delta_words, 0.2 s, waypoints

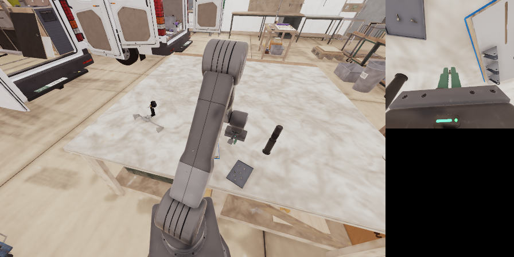R 245 660 591, 11 97 23, -90 0 43, 6. Base. Camera 736, 0 68 73, 100 0 0

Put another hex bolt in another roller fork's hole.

R left 6 up 2 away 14 tipaway 5 ccw 15 tipright 2 B500500500
